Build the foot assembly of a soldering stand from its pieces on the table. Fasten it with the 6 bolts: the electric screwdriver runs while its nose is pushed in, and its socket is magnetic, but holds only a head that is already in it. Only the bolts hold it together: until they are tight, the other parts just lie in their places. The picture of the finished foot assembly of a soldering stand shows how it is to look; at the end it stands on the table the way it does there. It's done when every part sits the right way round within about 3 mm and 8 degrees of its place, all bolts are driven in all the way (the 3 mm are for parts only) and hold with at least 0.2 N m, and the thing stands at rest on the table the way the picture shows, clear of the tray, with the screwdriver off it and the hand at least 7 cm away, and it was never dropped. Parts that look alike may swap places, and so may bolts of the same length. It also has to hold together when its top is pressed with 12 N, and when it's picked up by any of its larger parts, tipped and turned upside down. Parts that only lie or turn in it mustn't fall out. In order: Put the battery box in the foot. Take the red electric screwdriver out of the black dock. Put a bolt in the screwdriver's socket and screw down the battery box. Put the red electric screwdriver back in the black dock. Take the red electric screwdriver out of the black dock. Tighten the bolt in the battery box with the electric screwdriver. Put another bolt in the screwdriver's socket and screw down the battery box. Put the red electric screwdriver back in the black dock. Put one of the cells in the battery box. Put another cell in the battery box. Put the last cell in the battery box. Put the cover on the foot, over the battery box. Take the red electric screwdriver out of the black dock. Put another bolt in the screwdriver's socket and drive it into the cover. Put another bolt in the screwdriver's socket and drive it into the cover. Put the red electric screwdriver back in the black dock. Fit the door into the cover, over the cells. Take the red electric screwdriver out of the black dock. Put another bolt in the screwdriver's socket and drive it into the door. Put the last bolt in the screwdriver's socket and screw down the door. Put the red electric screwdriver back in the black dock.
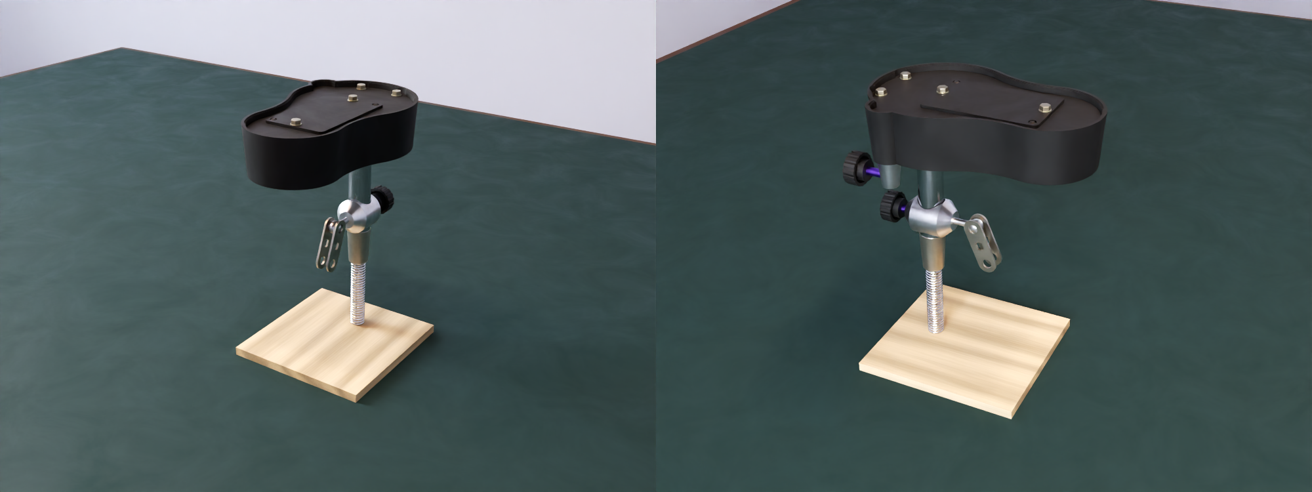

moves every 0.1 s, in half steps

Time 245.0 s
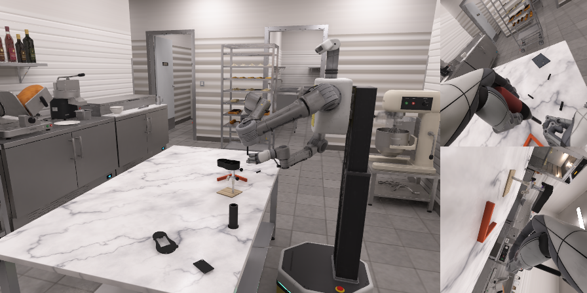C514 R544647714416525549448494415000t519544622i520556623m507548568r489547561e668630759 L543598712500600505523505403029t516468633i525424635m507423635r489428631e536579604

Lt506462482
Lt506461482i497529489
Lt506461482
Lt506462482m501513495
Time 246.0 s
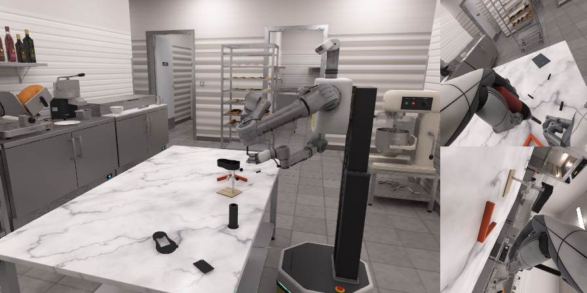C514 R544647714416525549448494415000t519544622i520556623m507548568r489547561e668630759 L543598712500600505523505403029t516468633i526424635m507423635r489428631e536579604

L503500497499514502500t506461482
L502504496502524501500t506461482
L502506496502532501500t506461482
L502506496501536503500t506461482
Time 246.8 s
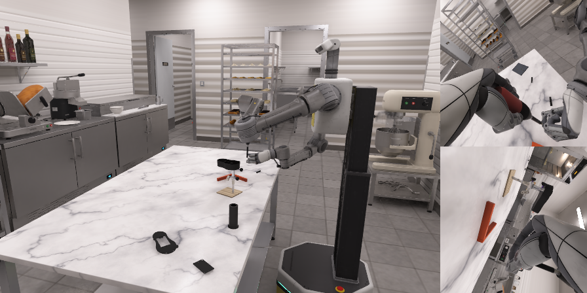C514 R544647714416525549448494415000t519544622i520556623m507548568r489547561e668630759 L543602712499600505481505402029t516468633i526424635m507423635r489428631e534574600

L503508497500518500500t506461482
L503504499t506461482
L503502499t507461482
Lt507461482
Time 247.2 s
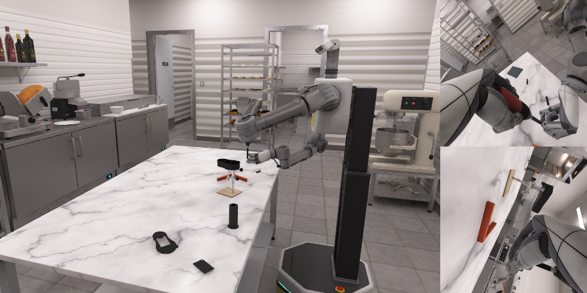C514 R544647714416525549448494415000t519544622i520556623m507548568r489547561e668630759 L544604712500600505473505404029t516468633i526424635m507423635r489428631e534573601

Lt507461482
Lt507461482
Lt507461482
Lt507461482
Lt507461482
Lt507461482
Lt507461482
Lt507461482
L503498499t507461482
L500500500t507461482
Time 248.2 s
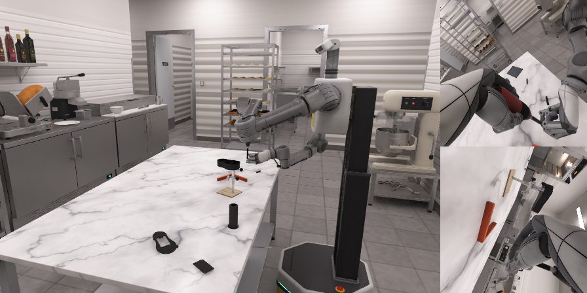C514 R544647714416525549448494415000t519544622i520556623m507548568r489547561e668630759 L544604712500600505473505404029t516468633i526424635m507423635r489428631e534574600

L500500500t507461482
L502500501t507461482
L502500501t507461482
L502500501t507461482
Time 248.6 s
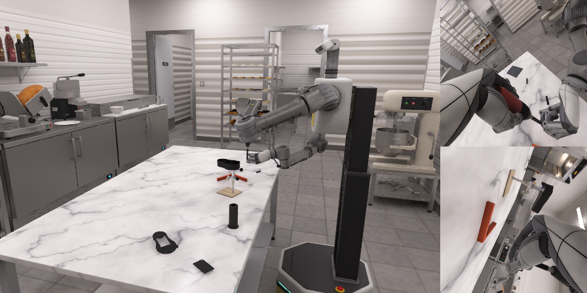C514 R544647714416525549448494415000t519544622i520556623m507548568r489547561e668630759 L543605712500600505473505404029t516468633i526424635m507423635r489428631e534574601

L501500498t507461482
L503500499t507461482
Lt507461482
Lt507461482
Lt507461482
L503494499t507461482
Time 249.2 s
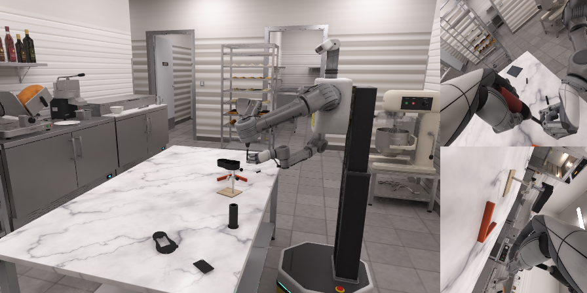C514 R544647714416525549448494415000t519544622i520556623m507548568r489547561e668630759 L543606712500600505473505404029t516468633i526424635m507423635r489428631e534575601

L503492499
L501488498
L501486498
L503482499
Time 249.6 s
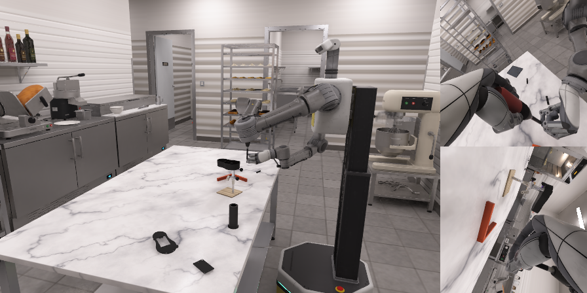C514 R544647714416525549448494415000t519545622i520555623m507548568r489547561e668630759 L543605712500600505473505404029t516468633i526424635m507423635r489428631e534574601

R503498499t501505498 L504480500
R503498499i501496498 L503478499
Rt500504499 L503476497
Rt500504499 L503502499
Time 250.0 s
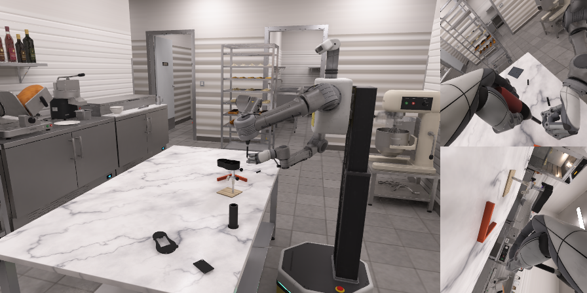C514 R544647714416525549448494415000t519546622i520555623m507548568r489547561e668630759 L543601712499600505473505404029t516468633i526424635m507423635r489428631e533572601

Rt500504499
hold
hold
hold
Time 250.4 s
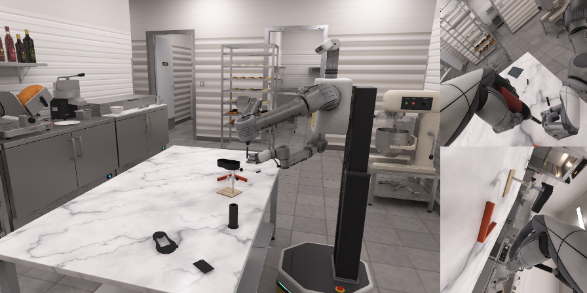C514 R544647714416525549448494415000t519546622i520555623m507548568r489547561e668630759 L543603712500600505473505404029t516468633i526424635m507423635r489428631e534573601

hold
hold
hold
hold
hold
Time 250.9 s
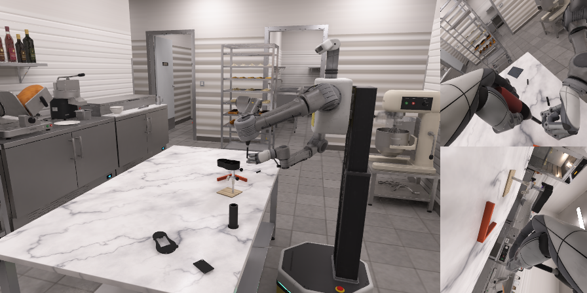C514 R544647714416525549448494415000t519546622i520555623m507548568r489547561e668630759 L543603712500600505473505404029t516468633i526424635m507423635r489428631e534573601

hold
hold
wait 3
Lm499513495
hold
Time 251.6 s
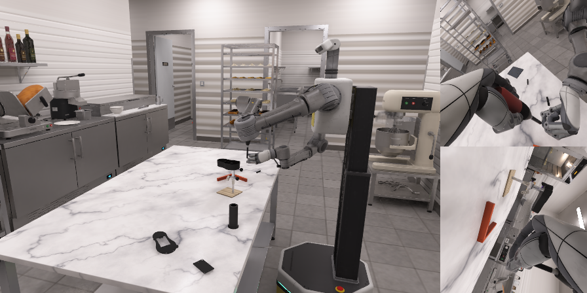C514 R544647714416525549448494415000t519546622i520555623m507548568r489547561e668630759 L543603712500600505473505404029t516468633i526424635m507423635r489428631e534573601

hold
hold
hold
hold
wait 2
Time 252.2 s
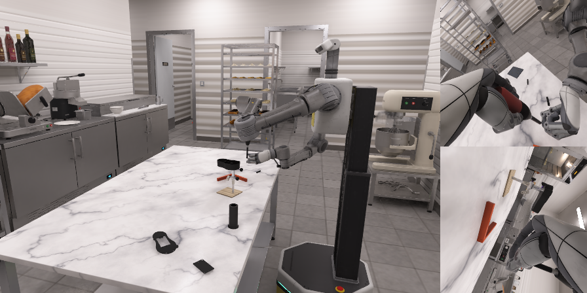C514 R544647714416525549448494415000t519546622i520555623m507548568r489547561e668630759 L543603712500600505473505404029t516468633i526424635m507423635r489428631e534573601

hold
R503498497 L503492499
R509496495t500500499i500499499m500499503r500498504 L503486499
R512494497t499498500i499502500m499499508r500497507 L500474496500498500500
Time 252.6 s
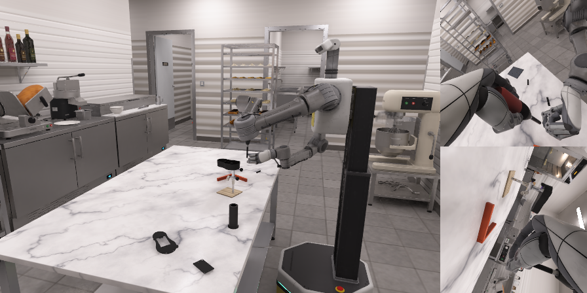C514 R545646713416525549448494415000t519546622i520556623m507547570r489545563e668630759 L543601712500600505473505404029t516468633i526424635m507423635r489428631e533572601

R516492503498504499500t499493501i499507501m499499506r500499507 L498454490500496500500
R514488517497508497500t499496501i499504501m500500504r500499506 L494436484500492500500
R508486541494512495500t499495500i499505500m500500502r500499504 L488420473500488500500
R502486564492518494500t499495500i499504500m500500502 L479416460500486500500
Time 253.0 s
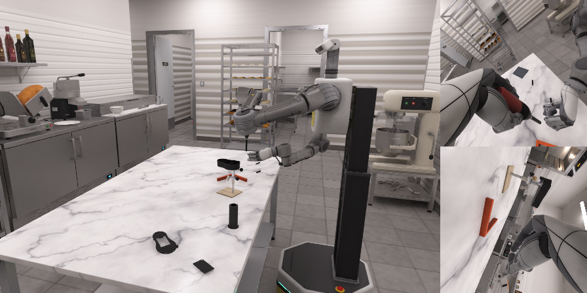C514 R547644720420529553443492418000t518540622i519562624m507547576r489543571e671630760 L541588708499600505480505402029t516468633i526424635m506423635r489428631e532565599

R495486583488522492500m500500502r500500501 L474416446500484500500
R493486593487524490500m500500502e498488530 L465424436500484500500
R493488598486526492500m500500502 L460432429500484500500
R495492599486526492500m500500502 L456442423500482500500
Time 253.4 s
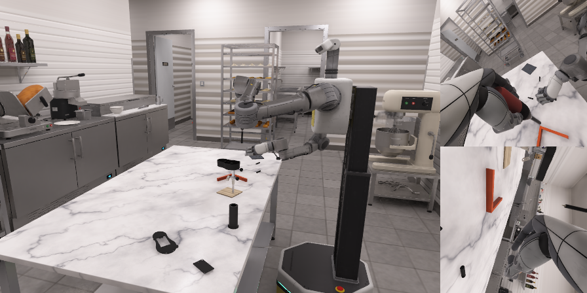C514 R546643740433540562429489430003t517536622i518565624m507547579r489543571e672627765 L533574694499600505492505400029t516468633i526424635m506423635r489428631e532555587

R498492598486528492500e494488528 L456450417498482499500
R502490597486528492500 L456458412498484499500
R505490601486528492500 L452464411500484500500
R509490603484526491500 L451470410500482500500
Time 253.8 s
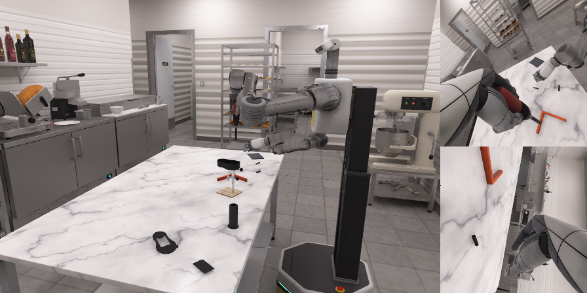C514 R547642761448551569417487446003t517536622i518565624m507547580r489543571e672624771 L523566676498600506504506400029t516468633i526424635m506423635r489428631e537548570

R512488600484526493500 L453478409498482499500
R517486598484528493500 L454488411498484499500
R520484597484528493500e500478535 L456502417500484500500
R523482596481528494500 L460514427500486500500
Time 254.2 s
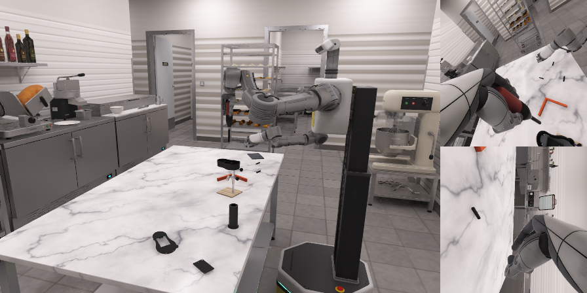C514 R550640782464562570407486465003t517536622i518565624m507547580r489543571e673620778 L513565658498600506516506402028t516468633i526424635m506423635r489428631e545545556

R524480598481528494500 L470526440497488501500
R528480598479528493500 L480536456497490501500
R532476595476528494500 L487546470500492500500
R538470592474528495500e509460543 L492550483500494500500
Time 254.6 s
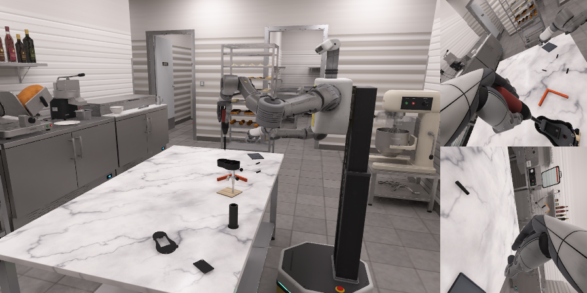C514 R557636802481575563402487486003t517536622i518565624m507547580r489543571e675614786 L508574650498600505523505403028t516468633i526424635m506423635r489428631e552547548

R541468589474528495500 L497546492
R544464588471526496500 L503536499
R546458582467526496500 L504524500
R550448575462524496500 L504512500
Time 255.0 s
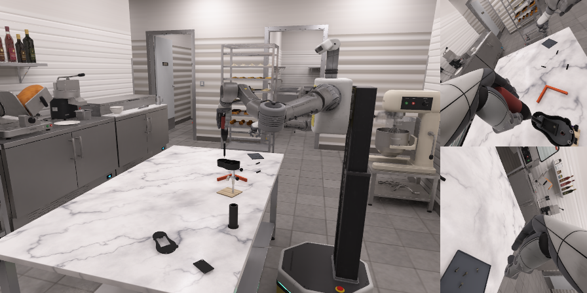C514 R567629819494588547401489508003t517536622i518565624m507547580r489543571e679604795 L508582649498600504524505403028t516468633i526424635m506423635r489428631e553552547

R550438564458522496500
R551430552455518497500 L503498499
R551426534457512498500
R545428518461506498500
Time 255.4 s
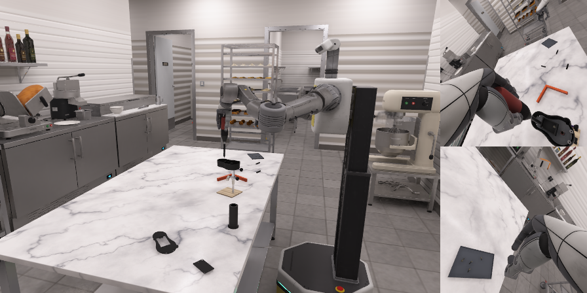C514 R577615827499598518402495521003t517536622i518565624m507547580r489543571e686589804 L508582649498600504524505403028t516468633i526424635m506423635r489428631e554552547

R535436505468502499500 L503496499
R525452498476500500500
R517468497485500500500
R510482498489498500500 L503496499
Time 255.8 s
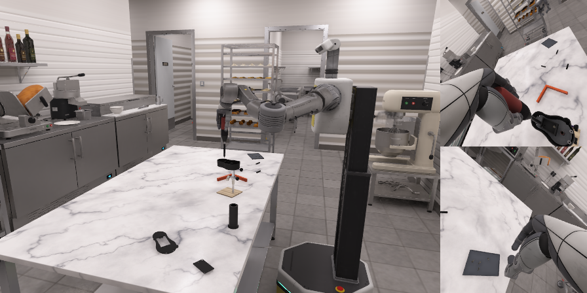C514 R582607827499600502402498521003t517536622i518565624m507547580r489543571e689582807 L508582649498600504524505403028t516468633i526424635m506423635r489428631e554552547

R505490498
hold
hold
hold
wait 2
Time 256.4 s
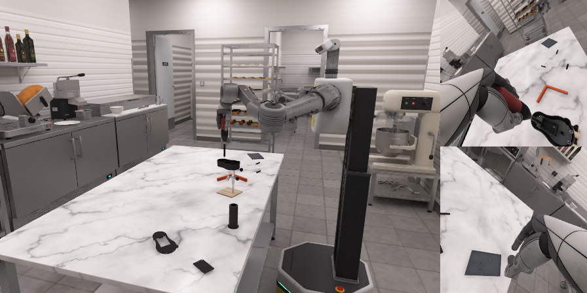C514 R582606827499600501402499521003t517536622i518565624m507547580r489543571e689581807 L508582649498600504524505403028t516468633i526424635m506423635r489428631e553552547

hold
Lm501513495
hold
hold
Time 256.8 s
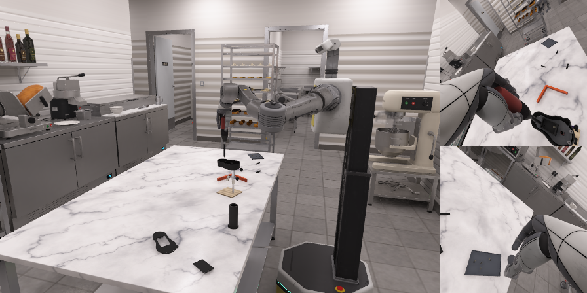C514 R582606827499600501402499521003t517536622i518565624m507547580r489543571e689581807 L508582649498600504524505403029t516468633i526425635m508423635r489428631e553552547

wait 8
Lt509461482
Lt509461482
Lt509461482
Lt509461482
Lt509461482
Lt509461482
Lt509461482
Lt509461482
Lt509461482
